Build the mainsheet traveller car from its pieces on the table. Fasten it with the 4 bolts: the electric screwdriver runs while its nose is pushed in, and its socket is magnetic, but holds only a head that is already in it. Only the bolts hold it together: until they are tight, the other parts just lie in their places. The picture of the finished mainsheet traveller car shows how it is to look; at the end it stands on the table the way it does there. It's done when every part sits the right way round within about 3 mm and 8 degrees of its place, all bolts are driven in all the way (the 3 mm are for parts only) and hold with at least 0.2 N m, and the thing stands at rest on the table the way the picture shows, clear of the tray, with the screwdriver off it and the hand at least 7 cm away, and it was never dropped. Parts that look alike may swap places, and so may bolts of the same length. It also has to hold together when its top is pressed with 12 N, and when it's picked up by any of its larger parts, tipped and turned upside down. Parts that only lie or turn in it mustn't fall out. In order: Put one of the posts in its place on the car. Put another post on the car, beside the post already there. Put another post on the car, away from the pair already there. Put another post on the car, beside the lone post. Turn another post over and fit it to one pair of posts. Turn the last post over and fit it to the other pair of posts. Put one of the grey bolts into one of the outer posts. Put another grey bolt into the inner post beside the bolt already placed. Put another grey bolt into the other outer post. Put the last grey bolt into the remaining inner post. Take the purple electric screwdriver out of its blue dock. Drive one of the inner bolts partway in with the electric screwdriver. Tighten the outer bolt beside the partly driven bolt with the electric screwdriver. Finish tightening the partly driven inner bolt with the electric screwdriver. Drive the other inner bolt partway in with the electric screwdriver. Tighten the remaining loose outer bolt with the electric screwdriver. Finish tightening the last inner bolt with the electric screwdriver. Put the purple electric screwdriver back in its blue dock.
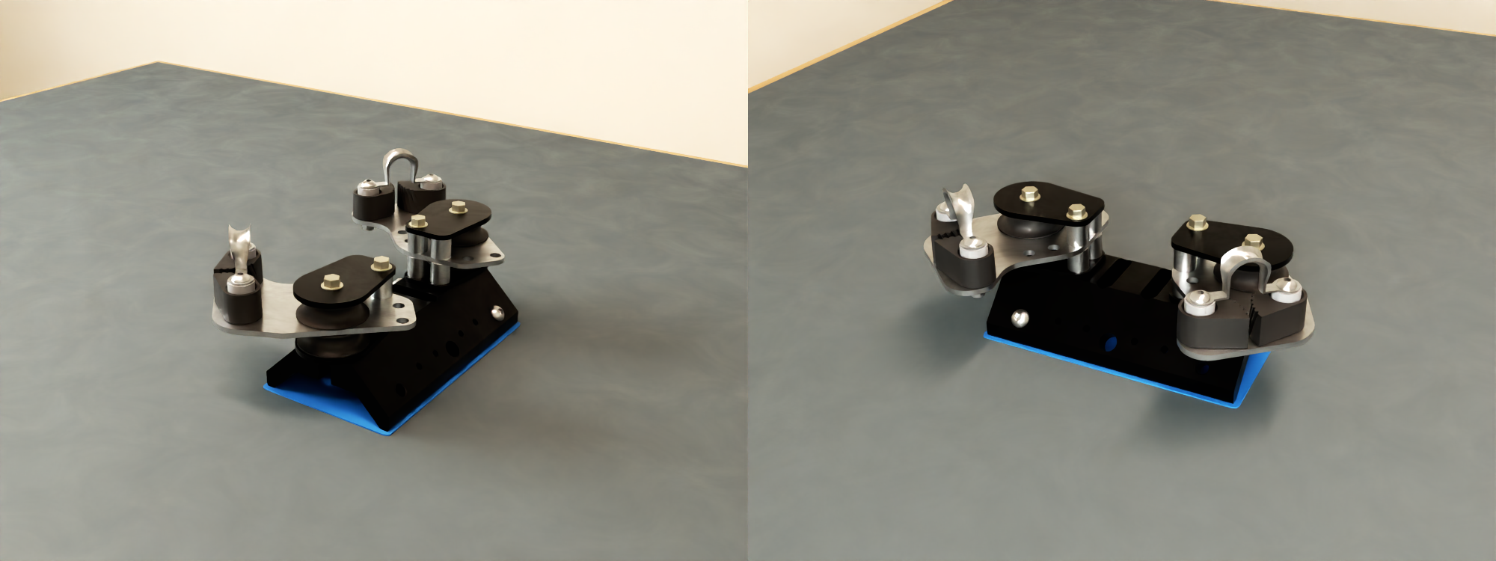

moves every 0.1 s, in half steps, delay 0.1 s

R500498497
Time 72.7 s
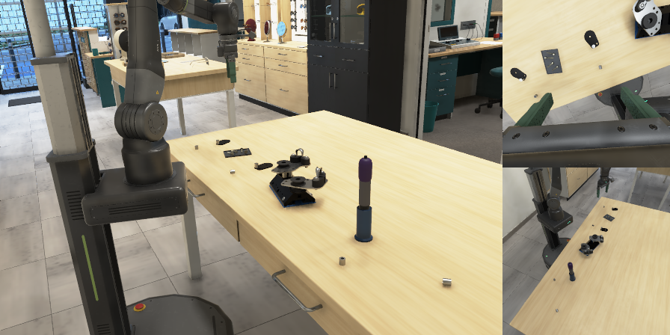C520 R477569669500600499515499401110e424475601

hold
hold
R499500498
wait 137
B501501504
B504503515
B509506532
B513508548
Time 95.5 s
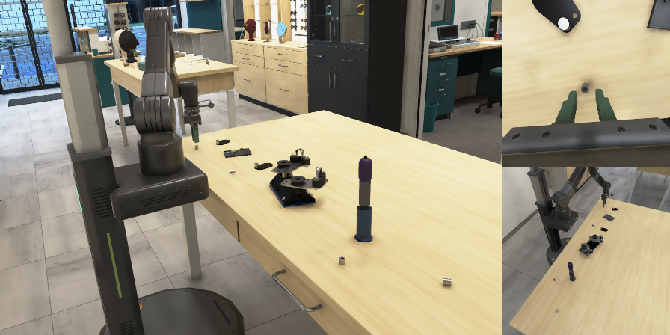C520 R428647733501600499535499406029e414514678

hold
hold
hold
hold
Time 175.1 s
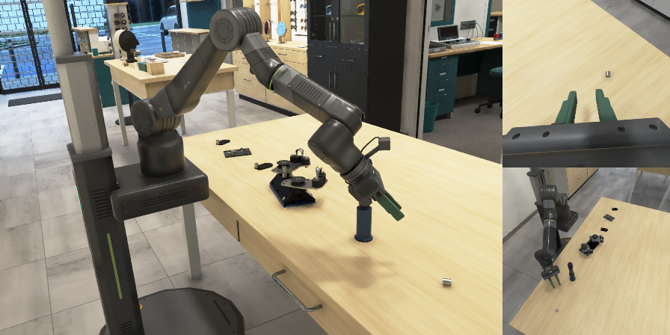C520 R582623476567574489483501402030e493524537

R564552439497516493500
R556560448497516493500
R547566460498514494500
R531562475497510497500
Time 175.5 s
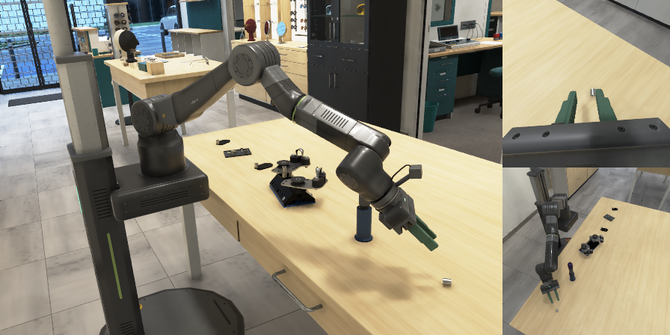C520 R595636463568571480471501404030e502545532

R516552487499506498500
R505538496
R500524500
R500510503
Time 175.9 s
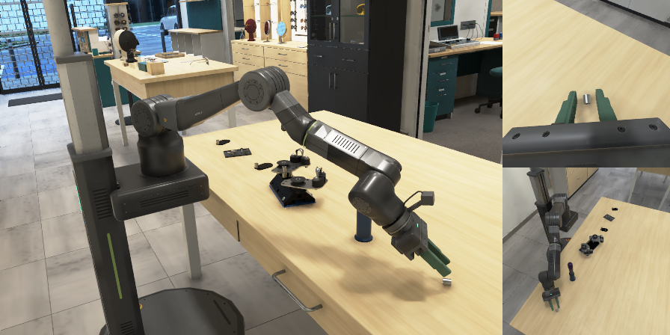C520 R599646460568570477467501405030e505554531

R500500503499500498500
hold
hold
hold
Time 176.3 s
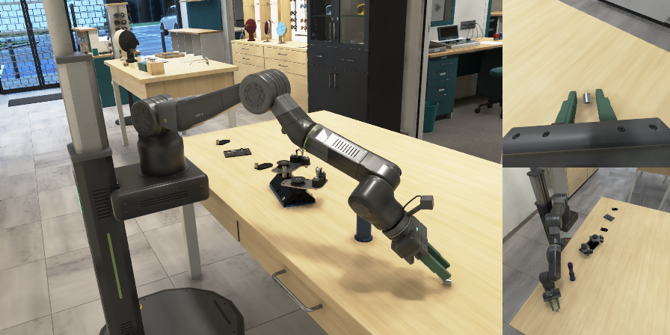C520 R599647460568569477467500405030e505554531

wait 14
R498502501
R498508501500498500500
R497514503
R496516501500498500500
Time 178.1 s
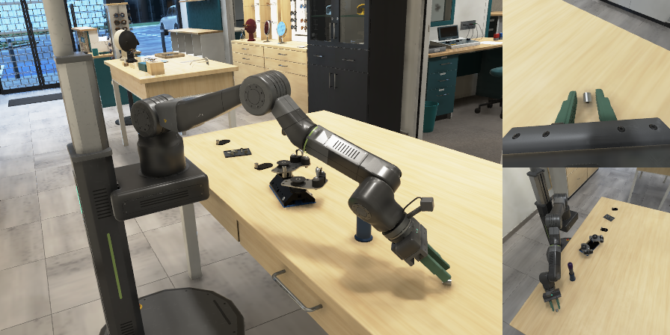C520 R599649460568569477468500405030e505556530

R498518501
R498514501
R498508501
R498502501
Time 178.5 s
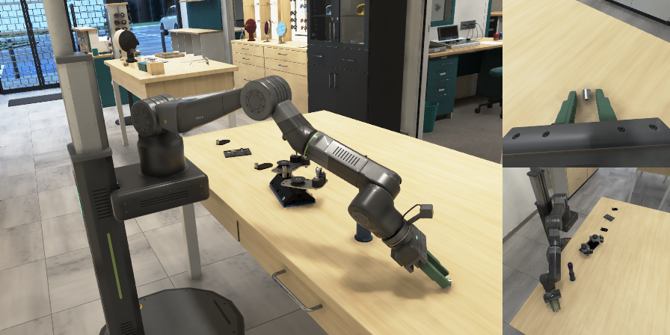C520 R599653460568570478469500405030e505558530

hold
R498498501500500500470
hold
hold
hold
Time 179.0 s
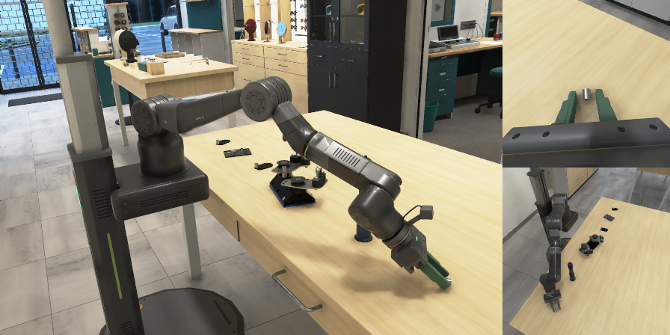C520 R599653460568570478469500405022e505559530

hold
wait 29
R497494503
R497484503
R497470503
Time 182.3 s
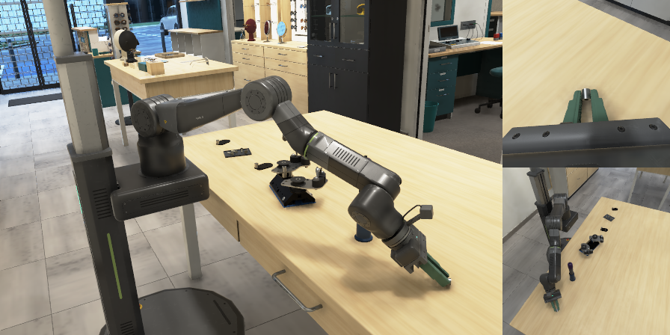C520 R599652461568570478469500405014e505558530

R496452501
R494434505498498504500
R492416512496494508500
R489406522496492511500
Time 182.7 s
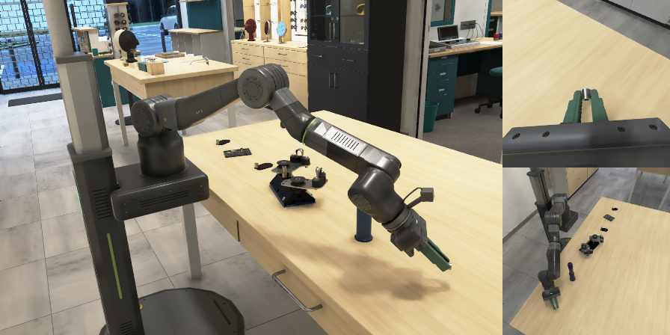C520 R598638462567571478471498404014e503547532

R483404529496490514500
R479406537494490518500
R475408546493488521500
R473412552493486521500
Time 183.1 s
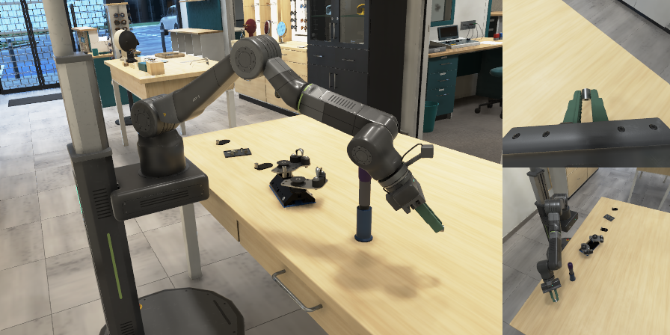C520 R594618469559578480479490403014e499529540

R469418558493486523500
R466424563492486525500
R461432570492484525500
R456440573493484526500
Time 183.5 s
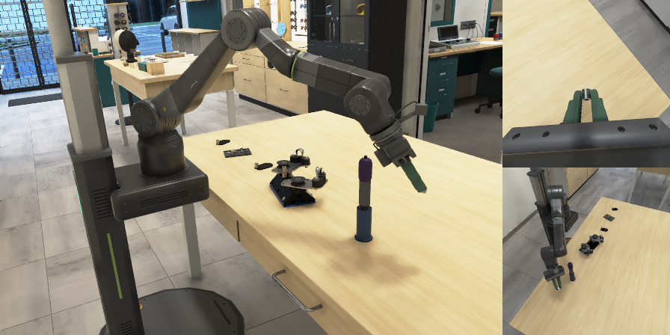C520 R586601483547586481493482402014e494514550

R454446577491484527500
R454454583491482527500
R453460589490482529500
R450466591491482530500
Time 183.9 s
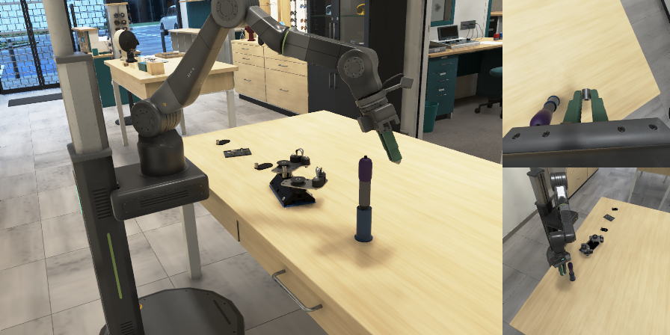C520 R578592498533592480508476403014e489504559

R447472594491482530500
R447478594491482530500
R448484595491482530500
R450492594491482530500
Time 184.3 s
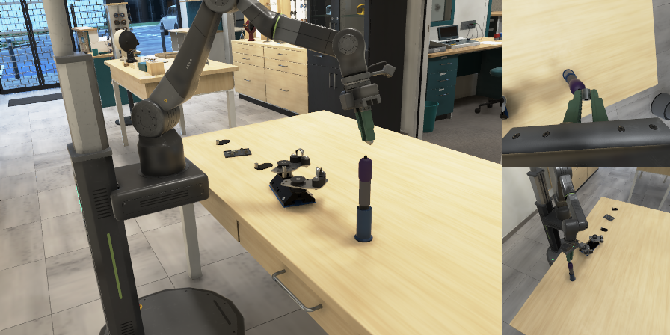C520 R565586521513596475529472408014e482493574

R448498595491480530500
R447502594491480530500
R447506591490482529500
R449514592490482529500
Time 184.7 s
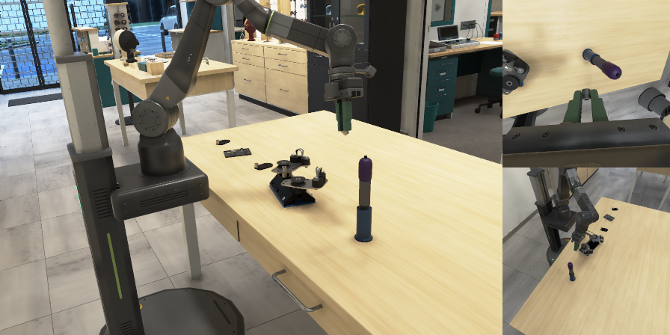C520 R554586541496595468548473416014e478489585

R449518592491482530500
R449524590493482529500
R449532587493482529500
R451538583491484527500
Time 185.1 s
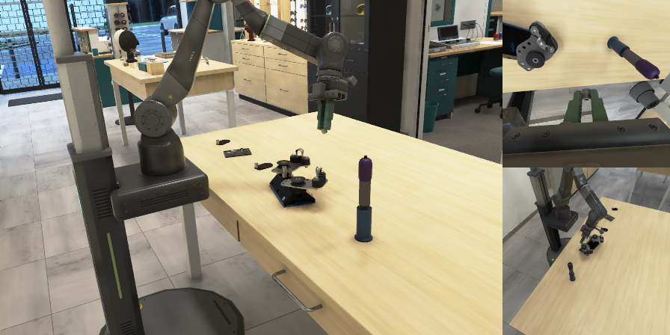C520 R544591558482590460562479425014e478489593

R456546579491484527500
R458556575491484527500
R461566567493484526500
R466572560493484523500
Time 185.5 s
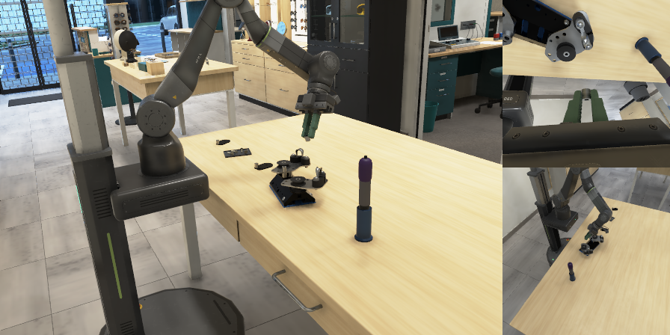C520 R534604577469581450576490436014e485495607

R470578549493486521500
R474582538494488518500
R479578525496492514500
R486570514498494510500
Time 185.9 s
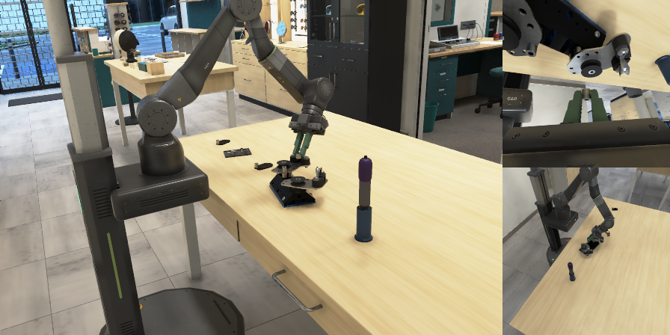C520 R529620585463573443582497443014e493503615

R494556505499496506500
R498542501
R500528500
R500518500
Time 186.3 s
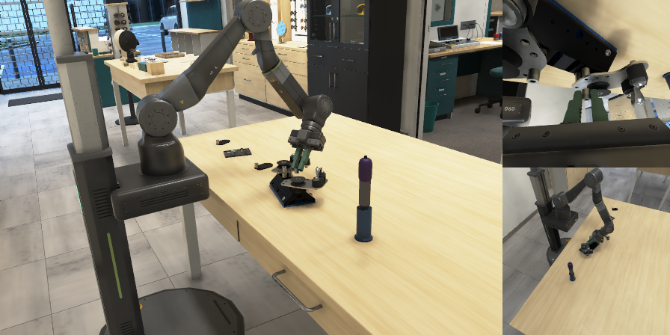C520 R528632586462571441584500445014e500513619

R497510500
R497502500
hold
hold
hold
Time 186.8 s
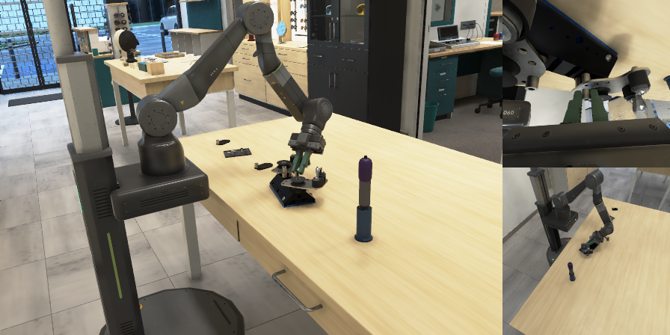C520 R528633586462572442584500445014e501514619

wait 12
R499502498
R500508497
R500510497
R499508498
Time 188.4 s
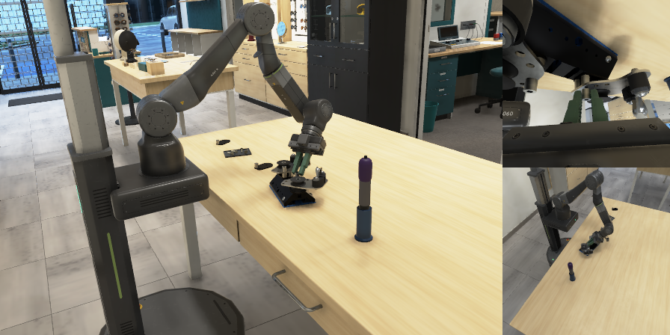C520 R529635586462572442584500445014e502515619

hold
R499502498
R499502498
hold
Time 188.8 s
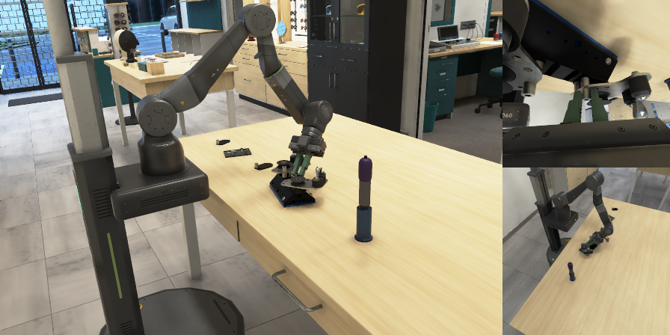C520 R529636586462571441584500445014e502516619

hold
hold
hold
hold
R497500500500500500515
R497500500500500500508
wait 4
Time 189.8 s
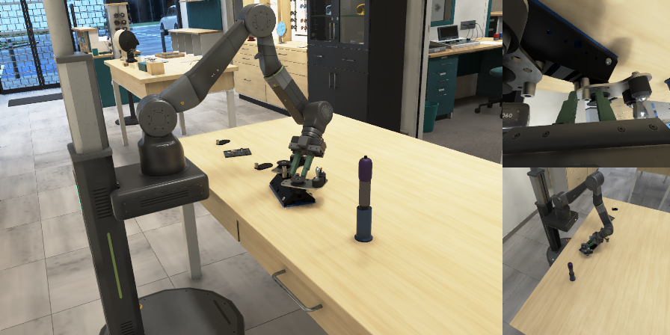C520 R528636586462571441584500445022e503516619

hold
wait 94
R498492501
R498482501
R497464503500502500500
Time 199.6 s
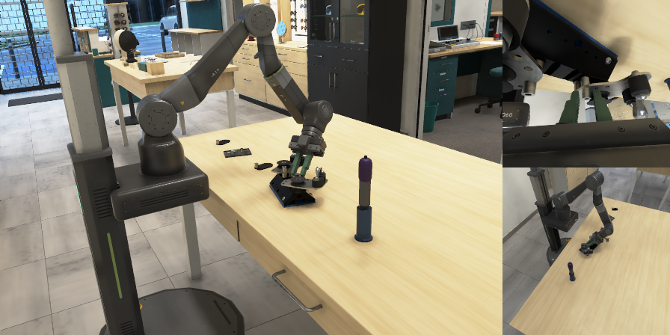C520 R529635586462571442584500445022e502515619

R495450509
R489444534498506501500
R480446562497508503540
R474456582497510503540
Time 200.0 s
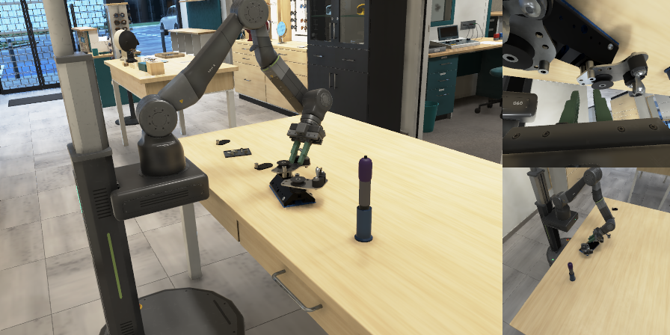C520 R527624591459571442582500442022e497510620

R470468591497510503540
R468482595498510504540
R468494600500512503529
R468500600498512501500
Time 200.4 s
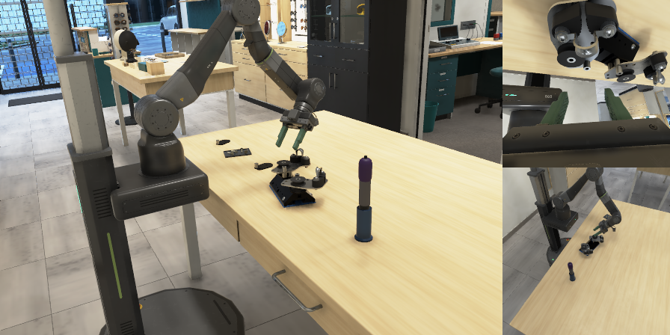C520 R520618614453569445577500436066e489507632

R466504599497510503500
R467512596498510504500
R468518595500512503500
R470524593500512503500
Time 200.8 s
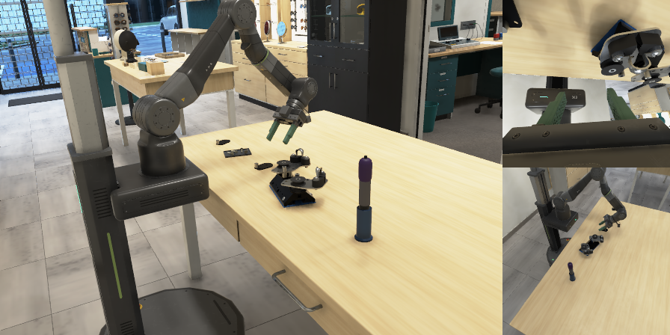C520 R513621636448567447571500430066e486512644

R469532592498510501500
R470542588497510503500
R474552582500510503500
R478562569500510503500
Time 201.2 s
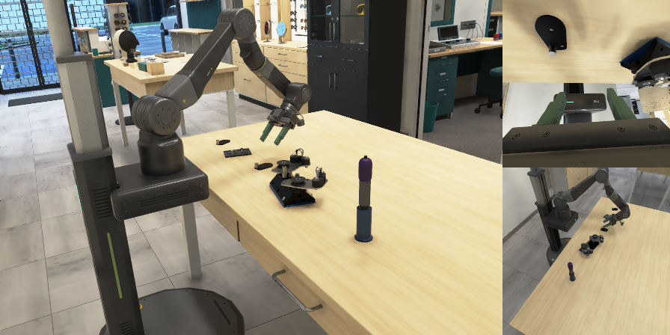C520 R507629656443565450566500425066e486522656

R483568555498510501500
R488566536
R493556516500504500500
R495540504
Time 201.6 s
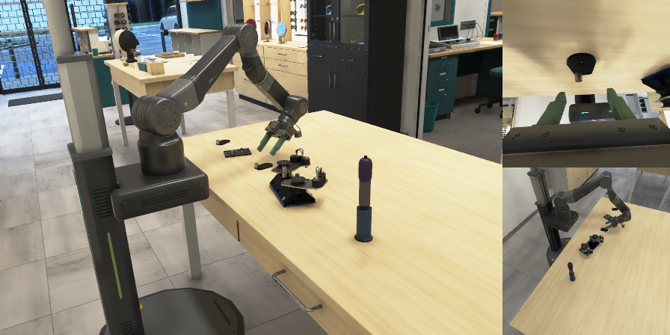C520 R504643664440564451563499422066e488534663

R497528500
R499514498
R499504498
hold
